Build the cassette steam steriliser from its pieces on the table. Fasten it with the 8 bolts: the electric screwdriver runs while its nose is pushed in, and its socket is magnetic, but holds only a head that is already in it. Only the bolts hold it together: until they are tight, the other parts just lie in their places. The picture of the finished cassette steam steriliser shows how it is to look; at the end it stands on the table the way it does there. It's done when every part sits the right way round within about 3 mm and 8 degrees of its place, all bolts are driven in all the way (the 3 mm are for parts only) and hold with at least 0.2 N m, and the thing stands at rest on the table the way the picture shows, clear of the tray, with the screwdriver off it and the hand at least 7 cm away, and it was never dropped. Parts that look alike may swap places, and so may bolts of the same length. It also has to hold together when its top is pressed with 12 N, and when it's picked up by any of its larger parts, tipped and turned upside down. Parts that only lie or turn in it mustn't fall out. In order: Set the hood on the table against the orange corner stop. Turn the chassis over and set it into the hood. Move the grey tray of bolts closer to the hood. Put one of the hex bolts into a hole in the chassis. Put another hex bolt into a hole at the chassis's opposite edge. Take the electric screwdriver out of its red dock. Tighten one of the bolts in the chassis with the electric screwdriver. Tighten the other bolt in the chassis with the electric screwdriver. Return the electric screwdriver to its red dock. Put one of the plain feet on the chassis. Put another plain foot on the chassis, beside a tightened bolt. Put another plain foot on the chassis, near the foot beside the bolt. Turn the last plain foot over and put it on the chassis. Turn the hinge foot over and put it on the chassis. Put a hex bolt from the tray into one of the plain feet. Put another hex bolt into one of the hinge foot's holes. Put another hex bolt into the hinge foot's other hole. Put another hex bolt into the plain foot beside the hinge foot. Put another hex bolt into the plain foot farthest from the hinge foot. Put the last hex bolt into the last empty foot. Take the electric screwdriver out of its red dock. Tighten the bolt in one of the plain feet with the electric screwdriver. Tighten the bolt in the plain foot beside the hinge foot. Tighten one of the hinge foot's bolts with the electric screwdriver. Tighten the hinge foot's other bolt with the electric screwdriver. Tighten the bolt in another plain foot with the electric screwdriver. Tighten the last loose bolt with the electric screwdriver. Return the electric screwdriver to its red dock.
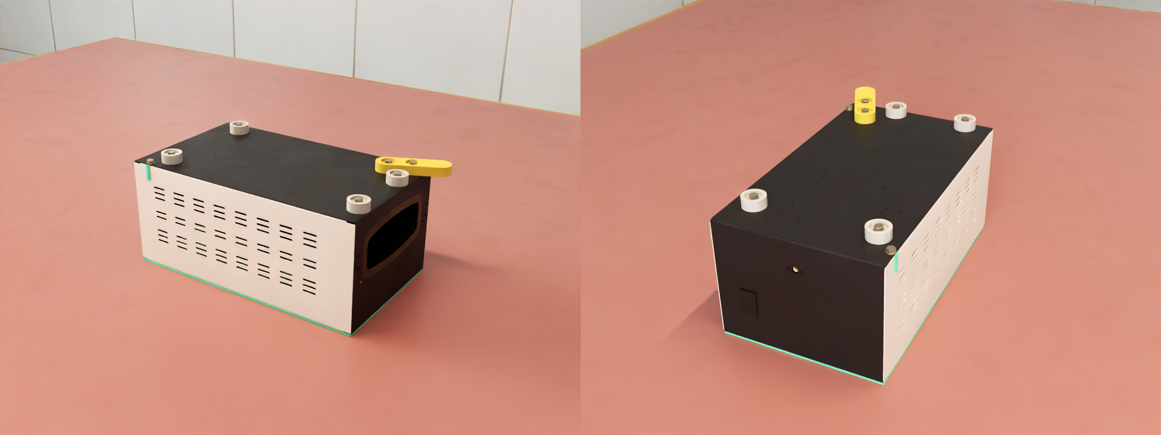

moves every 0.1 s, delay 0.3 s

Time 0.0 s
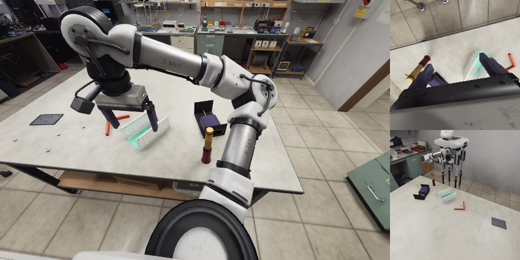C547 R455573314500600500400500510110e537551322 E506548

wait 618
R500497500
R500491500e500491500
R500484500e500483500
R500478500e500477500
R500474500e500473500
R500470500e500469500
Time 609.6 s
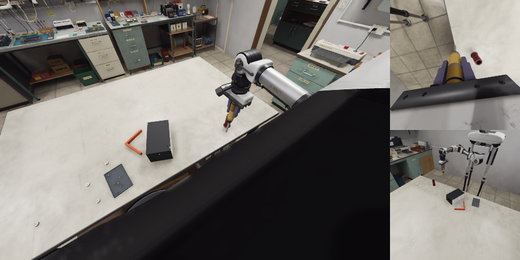C552 R541610353500600500446500584030e574557269 E468552

hold
hold
hold
hold
hold
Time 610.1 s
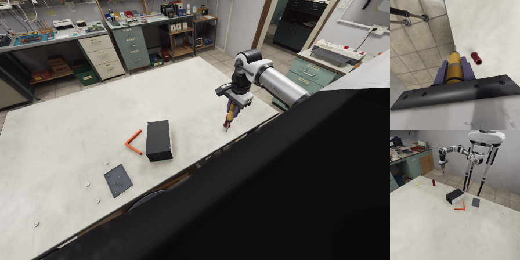C552 R541609353501600500446500584030e574557269 E468552

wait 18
R497499501500499500500
R491497502500498500500
R481496504500496500500
R470495506500494500500
R460494508500492500500
R453493511500491500500
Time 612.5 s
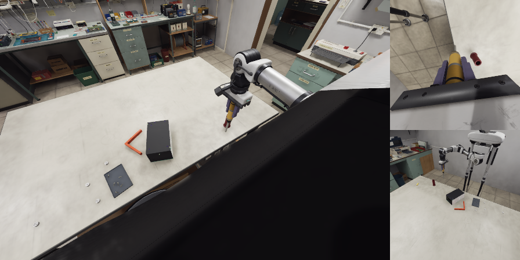C552 R538609354500600500445500583030e573556271 E468552

R450494512500490500500
R449496511500490500500
R448497510500490500500
R448498510500490501500
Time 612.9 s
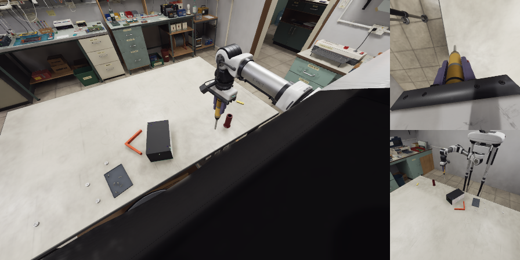C552 R520607358501600500435500576030e567554283 E468552

R448499510500489501500
R449500511501489500500
R448500512501490500500
R448500512500490500500
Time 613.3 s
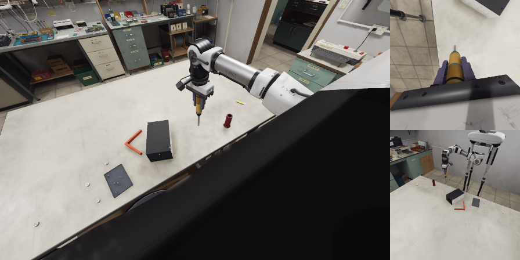C552 R498606362500600500424500565030e557554298 E468552

R448501511500489500500
R449502511500490501500
R449502510500490501500
R449503511501490500500
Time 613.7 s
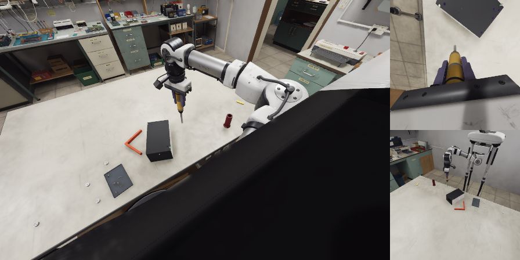C552 R475606367501600500415501552030e543554312 E468552

R449505511501490500500
R449507511500489500500
R452508510500490500500
R457509509501491501500
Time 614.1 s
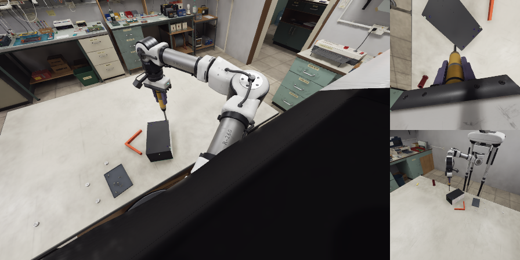C552 R453608372500600500408500539030e525555322 E468552

R467508508501493501500
R478505505501495500500
R488503503
R496501501
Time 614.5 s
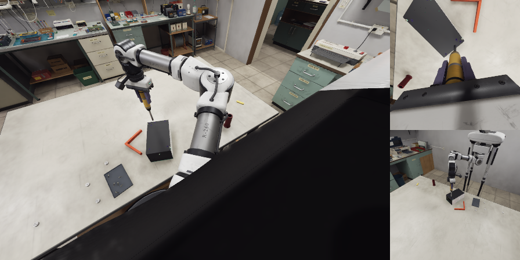C552 R433612376500600500403500525030e509558329 E468552

hold
hold
hold
hold
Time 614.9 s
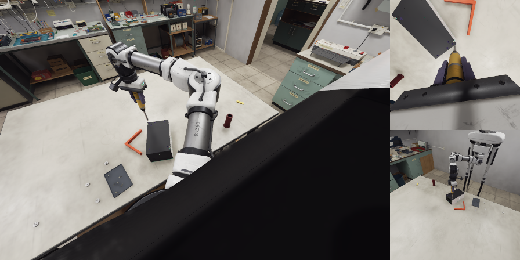C552 R429613377500600501402500522030e506559329 E468552

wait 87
R500499499
R499500496
R498502492
R498504491499500500500
R498505492
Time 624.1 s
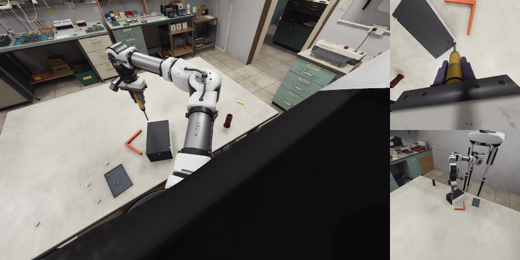C552 R429614376500600501402500522030e506559329 E468552

R499504495
R500502498
hold
hold
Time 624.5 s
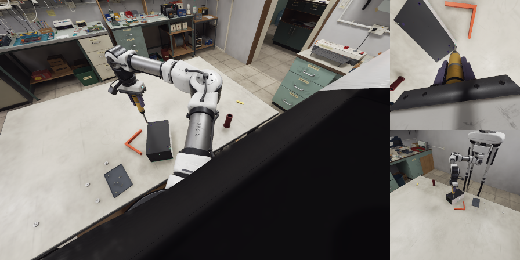C552 R428616373500600500402500522030e507560329 E468552

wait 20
R500499501
hold
hold
hold
hold
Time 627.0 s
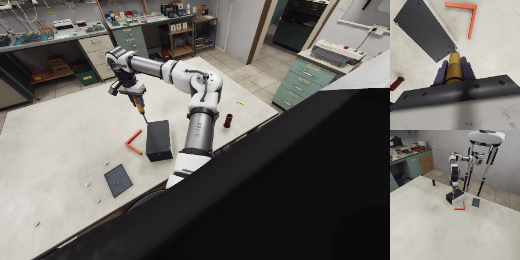C552 R428616373500600500402500522030e507560329 E468552

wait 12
R500501499
R500504499
R500506500
R500506500
R499507500
hold
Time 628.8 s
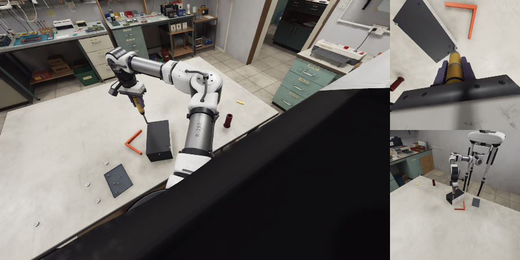C552 R428617373501600500402500522030e507560329 E468552

R499505500
R500505500
R500506500
hold
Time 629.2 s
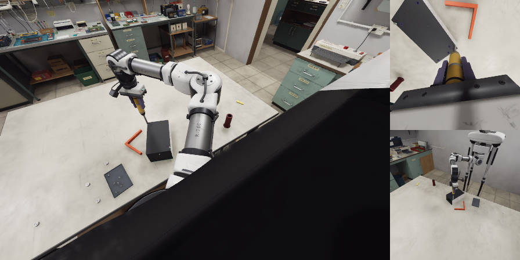C552 R428618373501600500402501522030e506561330 E468552

hold
R500506500
hold
hold
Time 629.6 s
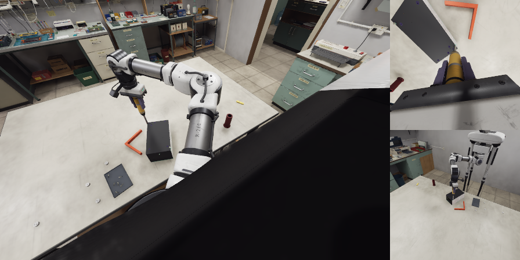C552 R428618373501600500402501522030e507561330 E468552

R500506500
hold
R500507500
hold
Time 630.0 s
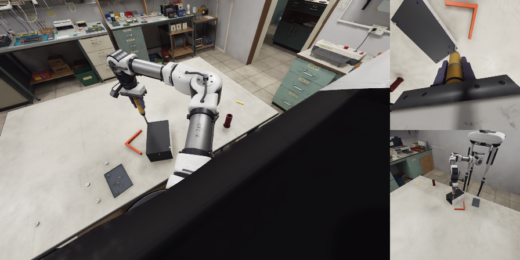C552 R428619373500600500402500522030e507561330 E468552

hold
R500506500
hold
hold
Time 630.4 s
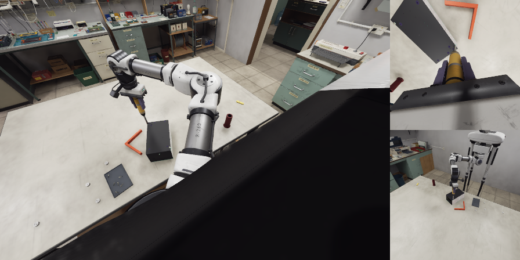C552 R428619373500600500402500522030e507561330 E468552

hold
hold
hold
hold
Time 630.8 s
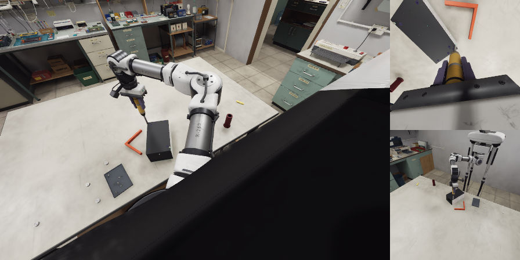C552 R428619373500600500402500522030e507561330 E468552

hold
hold
R500506500
hold
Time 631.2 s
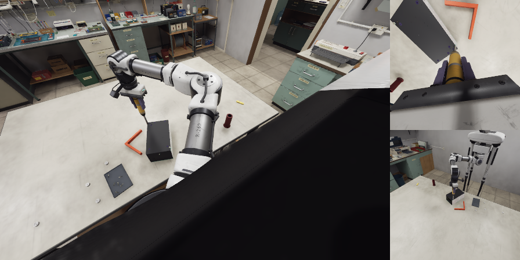C552 R428619373500600500402500522030e507561330 E468552

R500506500
R500506500
hold
R500507500
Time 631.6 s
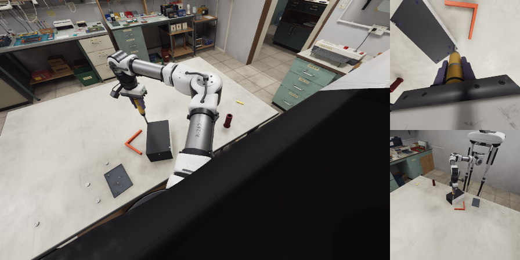C552 R428619373500600500402500522030e507562330 E468552

hold
hold
hold
hold
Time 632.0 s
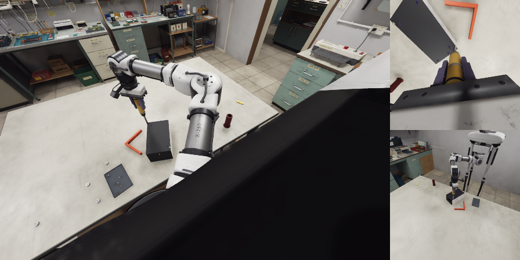C552 R428619373500600500402500522030e507562330 E468552

hold
hold
R500507500
hold
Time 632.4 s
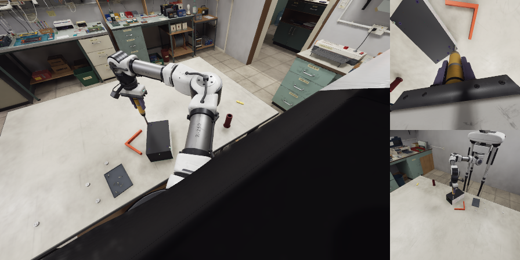C552 R428619373500600500402500522030e507562330 E468552

hold
hold
hold
hold
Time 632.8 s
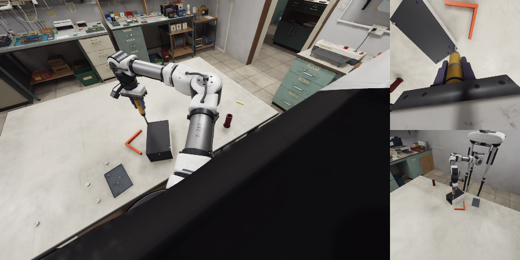C552 R428619373500600500402500522030e507562330 E468552

hold
hold
hold
hold
R500506500
hold
R500507500
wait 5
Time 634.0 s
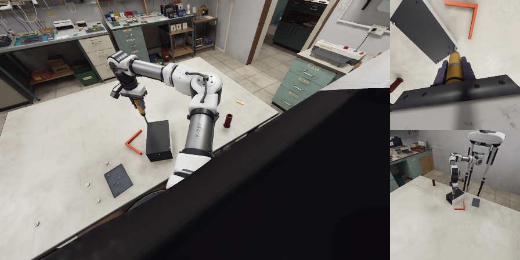C552 R428619373500600500402500522030e507562330 E468552

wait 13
R500506500
R500504500
R500502500500500501500
R501500499501500502500
R505500495504500504500
R509501491508500508500e533497491
R512503488510500511500
R514504487511500512500
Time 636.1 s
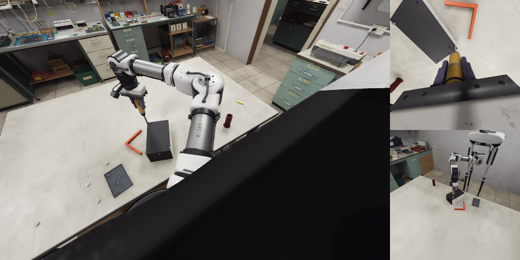C552 R429619372498600503402497522030e511561329 E468552

R513506486512500511500
R513507486512500511500
R510505489509500509500
R506502493505500506500
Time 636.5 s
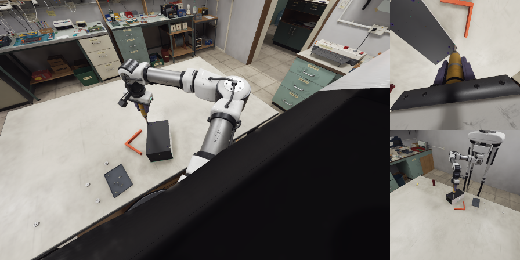C552 R434620366481596520405477519030e530562322 E468552

R502499497
R501497499
R500497499
hold
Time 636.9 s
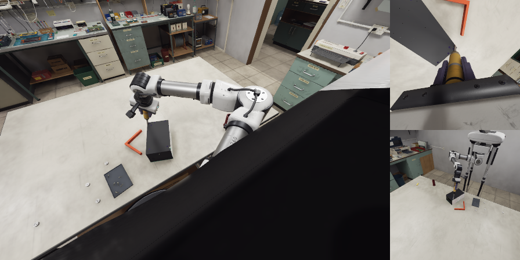C552 R437621363472592529407467517030e539564317 E468552

hold
hold
R501499500501500501500
hold
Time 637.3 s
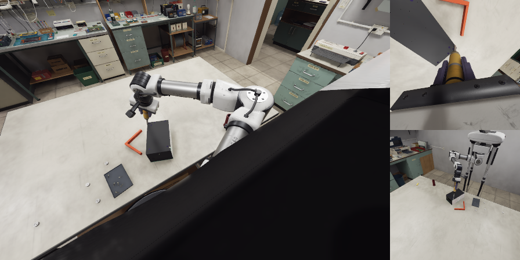C552 R437620363472592529407467517030e539564317 E468552

hold
hold
hold
hold
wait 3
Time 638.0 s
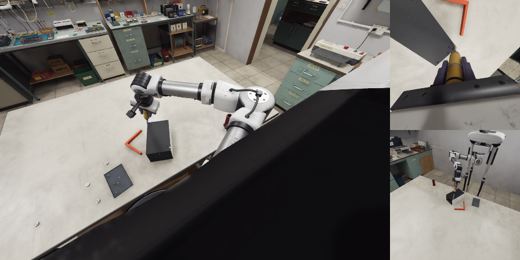C552 R438620363472591530407466517030e540565316 E468552

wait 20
R500497499
R502494498499500499500
R507490494498502498500
R512487490496504497500
R519486483493506496500
R525487478491507494500
R530490474490508493500
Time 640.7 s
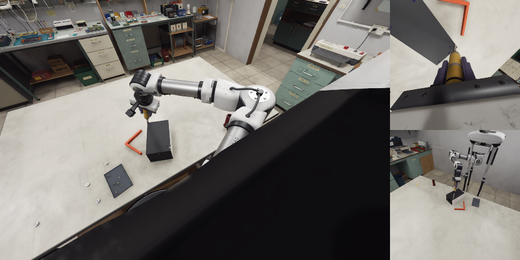C552 R440618361474592528407468519030e541561315 E468552

R532493472490509493500
R534497470489509492500
R533500470489509492500
R529502473490508493500
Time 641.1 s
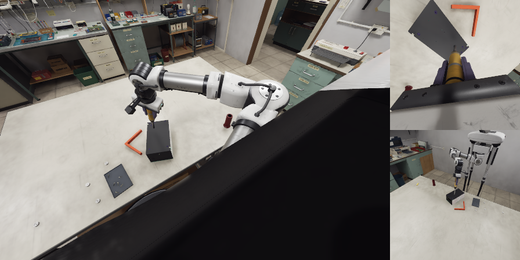C552 R451613352485597518408480533030e546555310 E468552

R524503478492507495500
R517504484494505496500
R511503490496503497500
R505501496
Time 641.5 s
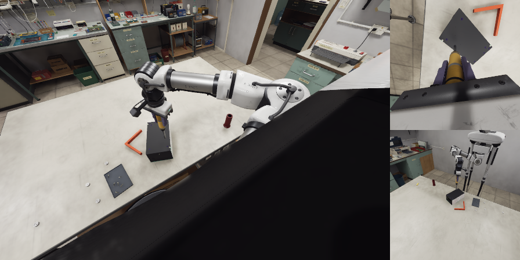C552 R464613340497600504411495546030e551552304 E468552

hold
hold
hold
hold
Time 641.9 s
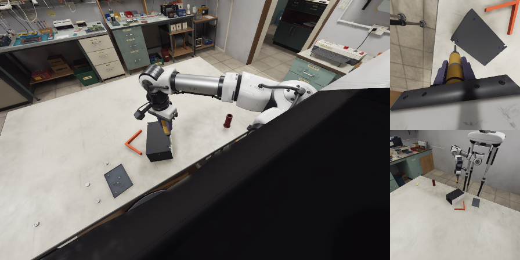C552 R468614336500600500413500549030e552552303 E468552

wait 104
R500499499
hold
hold
hold
hold
hold
hold
hold
hold
hold
R500499499
R498499496
R496500493
R495501492
R496502494
R497502496
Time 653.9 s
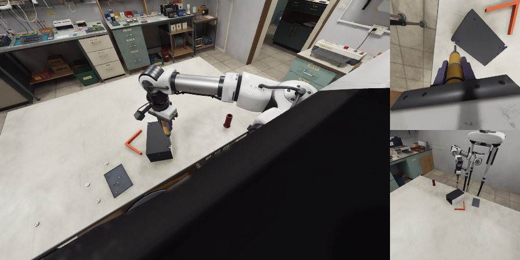C552 R467614335500600500413500549030e552552303 E468552

R499502499
hold
hold
hold
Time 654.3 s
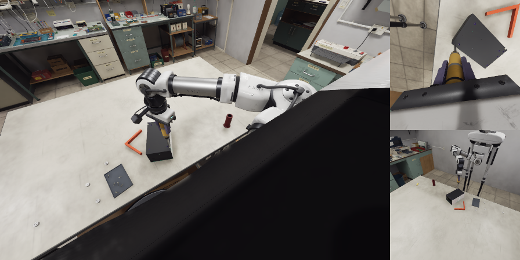C552 R466616333500600500413500549030e551552304 E468552

hold
R500499500500501500500
hold
hold
hold
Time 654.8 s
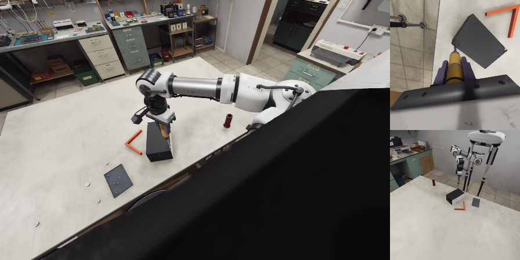C552 R466616333500600500413500550030e551552304 E468552

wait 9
R500501500
R500503500
R500504499
R500505499
R500506499
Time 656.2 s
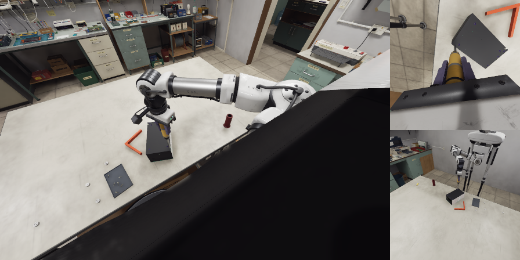C552 R466617333500600500413500550030e551552304 E468552

R500505500
hold
R499504499
hold
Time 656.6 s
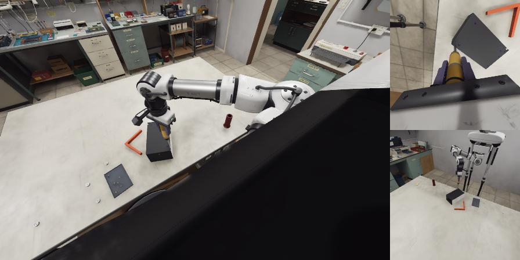C552 R466618333500600501413500550030e551553304 E468552

R500504500
hold
R500504500
R500504500
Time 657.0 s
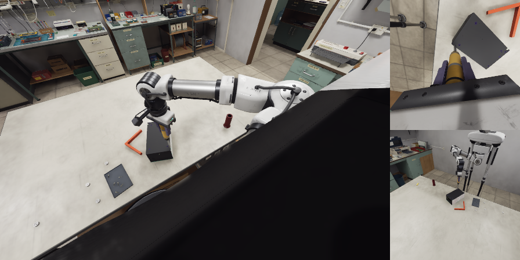C552 R466618333501600500413500550030e551553304 E468552

R500504500
R500504500
hold
R500505500
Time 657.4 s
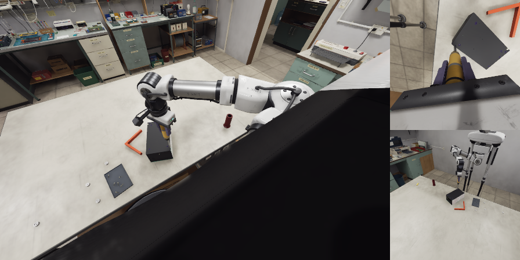C552 R466618333500600500413500550030e551553304 E468552

hold
hold
hold
hold
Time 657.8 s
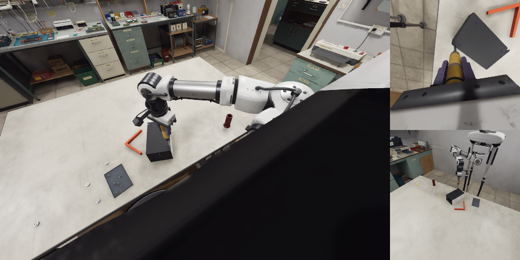C552 R466619333500600500413500550030e551553304 E468552

hold
hold
hold
hold
